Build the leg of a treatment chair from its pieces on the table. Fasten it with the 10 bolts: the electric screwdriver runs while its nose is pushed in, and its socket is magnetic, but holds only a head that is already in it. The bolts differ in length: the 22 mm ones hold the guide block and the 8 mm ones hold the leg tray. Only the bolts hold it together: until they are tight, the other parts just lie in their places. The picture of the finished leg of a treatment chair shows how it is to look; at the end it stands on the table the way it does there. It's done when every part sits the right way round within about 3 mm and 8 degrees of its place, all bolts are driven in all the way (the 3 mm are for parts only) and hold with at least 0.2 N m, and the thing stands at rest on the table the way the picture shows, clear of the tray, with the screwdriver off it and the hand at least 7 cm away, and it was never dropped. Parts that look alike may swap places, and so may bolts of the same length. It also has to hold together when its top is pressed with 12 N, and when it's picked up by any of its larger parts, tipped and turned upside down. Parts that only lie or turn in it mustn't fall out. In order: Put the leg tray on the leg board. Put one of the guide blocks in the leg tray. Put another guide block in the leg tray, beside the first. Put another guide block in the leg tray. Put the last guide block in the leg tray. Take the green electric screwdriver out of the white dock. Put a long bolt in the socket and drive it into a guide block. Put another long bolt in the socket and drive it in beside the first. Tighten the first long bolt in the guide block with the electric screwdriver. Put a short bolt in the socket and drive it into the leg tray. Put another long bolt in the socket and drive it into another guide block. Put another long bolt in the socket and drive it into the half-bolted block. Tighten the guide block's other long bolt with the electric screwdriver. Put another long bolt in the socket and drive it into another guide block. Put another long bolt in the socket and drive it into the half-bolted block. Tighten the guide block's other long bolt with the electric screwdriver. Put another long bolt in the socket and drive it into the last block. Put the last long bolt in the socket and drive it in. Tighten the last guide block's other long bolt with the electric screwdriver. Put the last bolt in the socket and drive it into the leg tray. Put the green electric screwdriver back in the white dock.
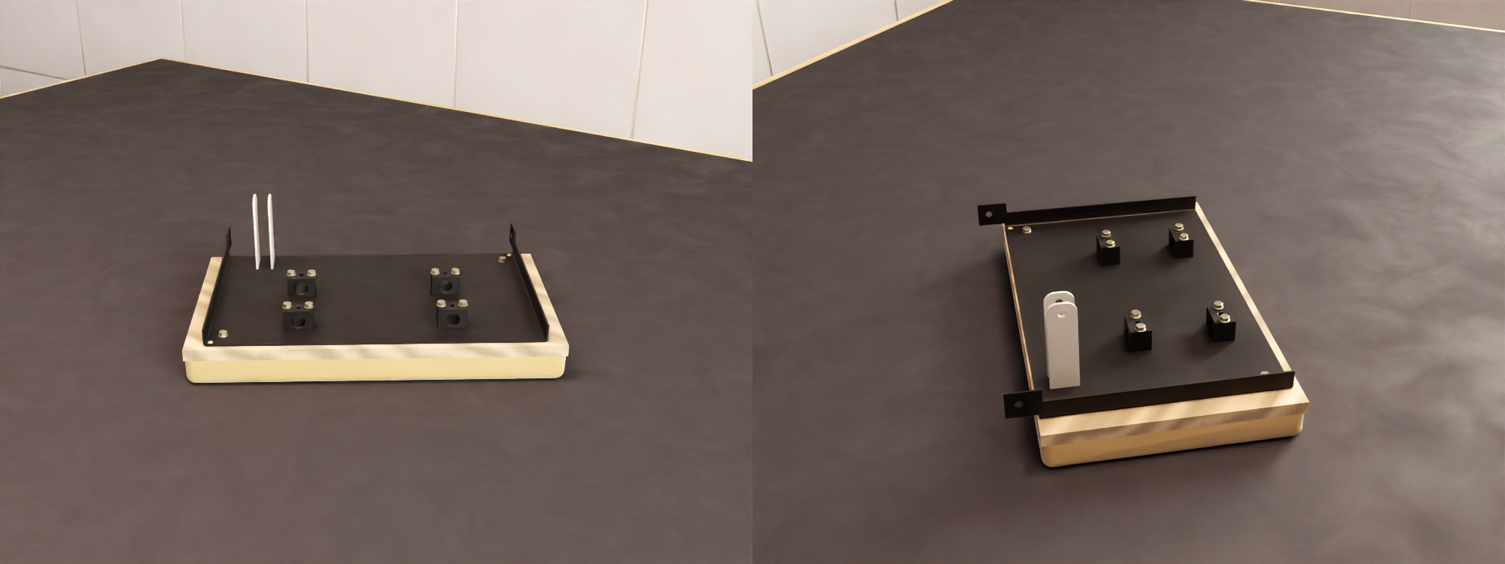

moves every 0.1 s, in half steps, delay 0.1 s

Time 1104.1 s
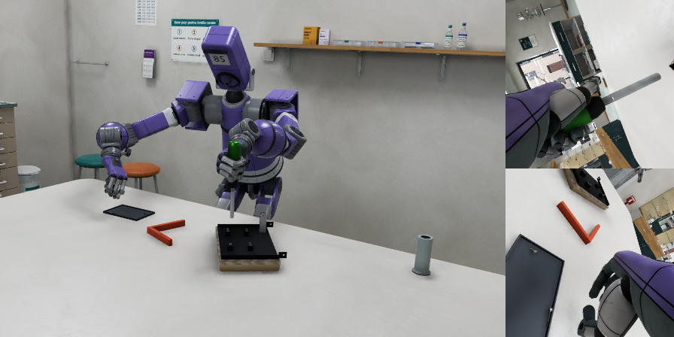C513 R388625649476595478567500426005t518533606i518561607m507544574r490540566e374590748 L498582560550533420586490550000t566405579i521469572m505472560r490475554e534574670

R492522501519470481500
R490530502526460473500t500499501i500501501m500500501r500500501
R492528499528460471500t500498501
R496524499524464476500
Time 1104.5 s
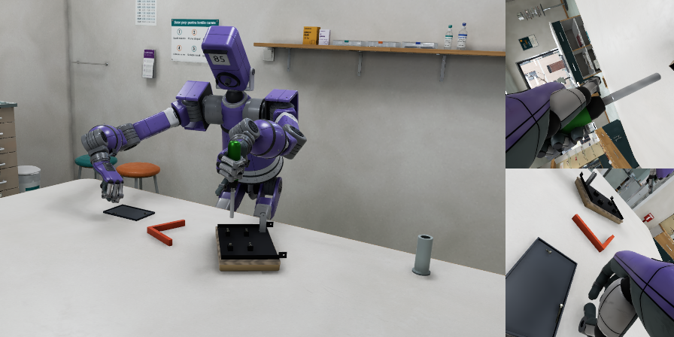C513 R387631650497599490583497444003t518534606i518560608m507544574r490540565e380589737 L498582560550533420586490550000t566405579i521469572m505472560r490475554e534574670

R498516500515476483500
hold
R498502502502498500500
R498500500
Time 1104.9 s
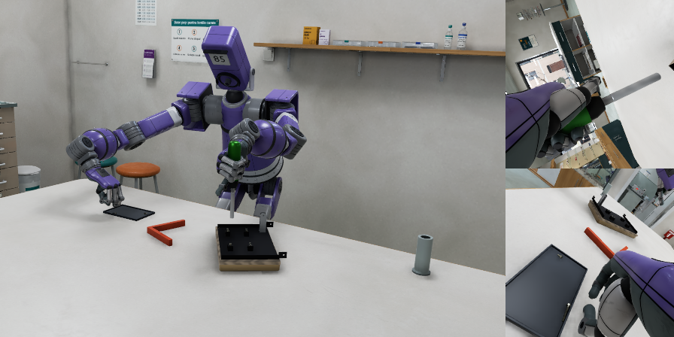C513 R387633650505600497588494454004t518534606i518561608m507544574r490540566e385586729 L498582560550533420586490550000t566405579i521469572m505472560r490475554e534574670

hold
hold
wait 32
R500500502t500503500i500497500
R503508506t500505500i501495500
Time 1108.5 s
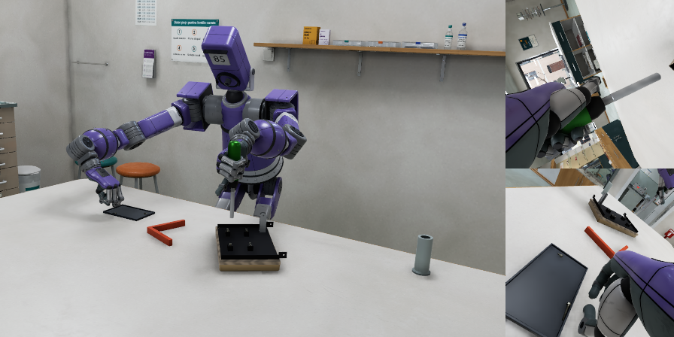C513 R387633650504600497588495453003t518534606i518561608m507544574r490540566e385586729 L498582560550533420586490550000t566405579i521469572m505472560r490475554e534574670

R504516510i501494500
R504526511i501494500
R504530513i500495499
R506526509t500501500
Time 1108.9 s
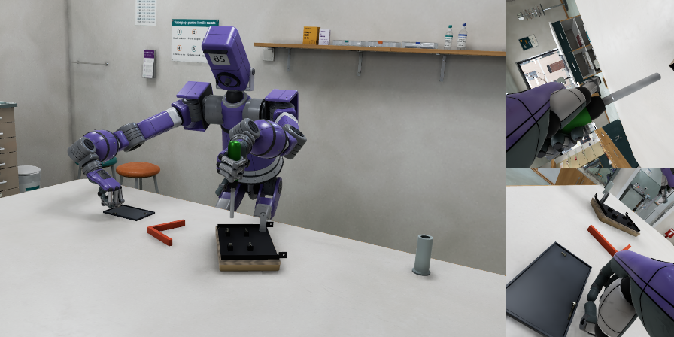C513 R388636652504600497588495453000t518538606i519554608m507544574r490540566e384588730 L498582560550533420586490550000t566405579i521469572m505472560r490475554e534574670

R503516504t500503500
R500508500t500504500
R500504500t500500499
Rt500502498i501496498m500500499r500500499
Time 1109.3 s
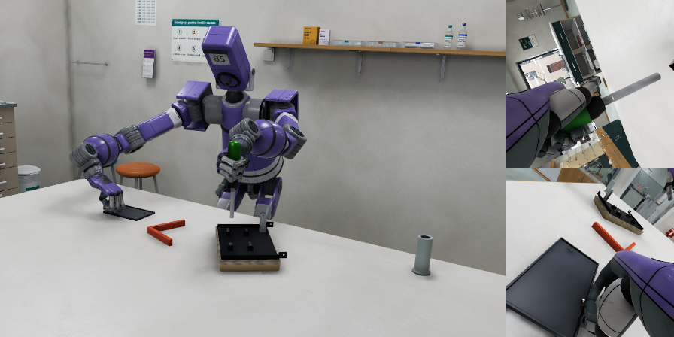C513 R388640653504600497588495453000t518540607i519552608m507544574r490540566e384590732 L498582560550533420586490550000t566405579i521469572m505472560r490475554e534574670

Rt500505497i501493497m500500497r500500497
Rt501506497i501493497m500500497
Ri501494497m500500497r500500497
Rt501507497m500500497r500500497
Rm500500497r500500497
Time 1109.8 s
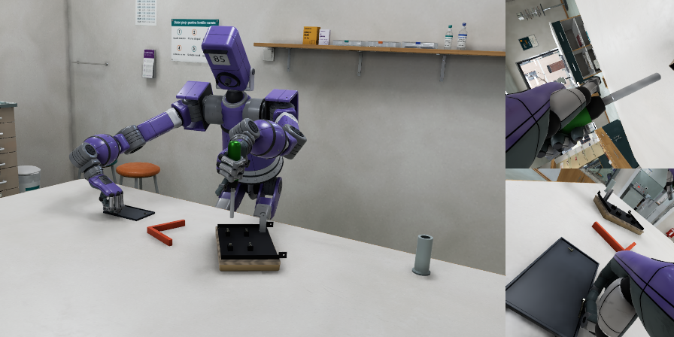C513 R388640653504600497588495453000t517540606i519550608m507544570r490540562e384590732 L498582560550533420586490550000t566405579i521469572m505472560r490475554e534574670

Rm500500497r500500497
R500504500m500500497r500501497
R500506500t501507496m500500497r500501497
R500506502m500500497
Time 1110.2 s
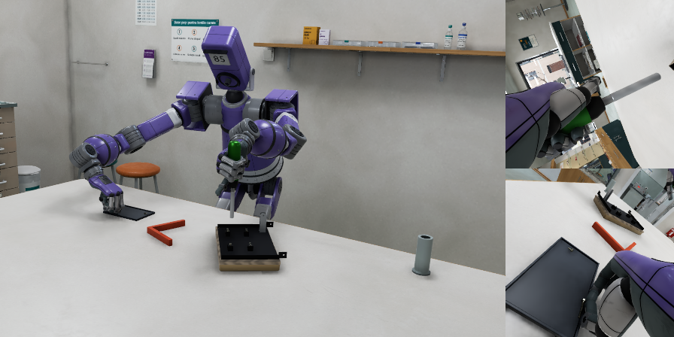C513 R388640653504600497588495453000t517540607i519550608m507544566r490541558e384590731 L498582560550533420586490550000t566405579i521469572m505472560r490475554e534574670

R500504502r500501498
R503506506m500501498
R504506510r500502499
R504506511
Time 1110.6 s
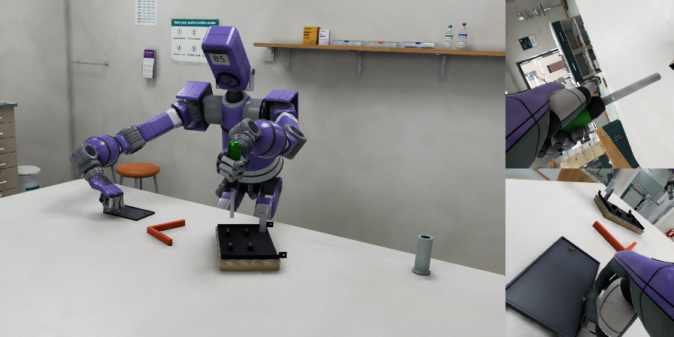C513 R389641653504600497588495453000t517540606i519550607m507545563r490542556e384591733 L498582560550533420586490550000t566405579i521469572m505472560r490475554e534574670

R504506511
R504504511
R506504511
R506502511
